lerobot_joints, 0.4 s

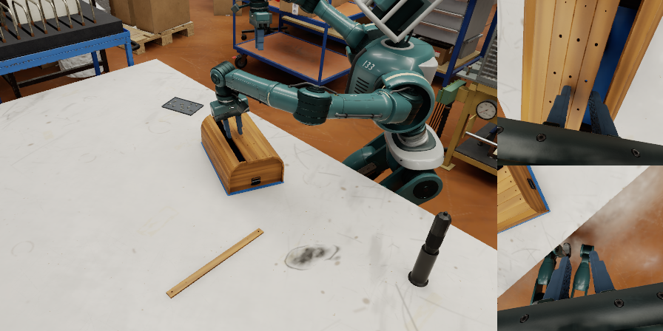R joints 118 40 -92 85 -62 103 34, 468 -182 1041, -5 16 -99, 26 -95 -17, 27. L joints 103 29 -102 71 -69 92 154, 536 168 883, -14 -6 -99, 91 39 -15, 28. Torso joints 257. Base. Camera 451 1278 1586, 3 -80 -60, -100 -4 1
{"right_j1.pos": 117.6, "right_j2.pos": 39.9, "right_j3.pos": -91.6, "right_j4.pos": 84.6, "right_j5.pos": -61.8, "right_j6.pos": 102.8, "right_j7.pos": 34.2, "right_grip.pos": 25, "left_j1.pos": 103.3, "left_j2.pos": 28.9, "left_j3.pos": -102.2, "left_j4.pos": 70.8, "left_j5.pos": -69.1, "left_j6.pos": 92.2, "left_j7.pos": 154.1, "left_grip.pos": 25, "t1.pos": 257.1, "forward.pos": 0.0, "left.pos": 0.0, "turn_left.pos": 0.0}

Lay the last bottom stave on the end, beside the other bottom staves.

{"right_j1.pos": 117.6, "right_j2.pos": 39.9, "right_j3.pos": -91.6, "right_j4.pos": 84.7, "right_j5.pos": -61.8, "right_j6.pos": 102.8, "right_j7.pos": 34.3, "right_grip.pos": 25, "left_j1.pos": 103.6, "left_j2.pos": 28.5, "left_j3.pos": -102.0, "left_j4.pos": 69.9, "left_j5.pos": -68.8, "left_j6.pos": 93.1, "left_j7.pos": 153.7, "left_grip.pos": 25, "t1.pos": 257.1, "forward.pos": 0.0, "left.pos": 0.2, "turn_left.pos": 0.0}
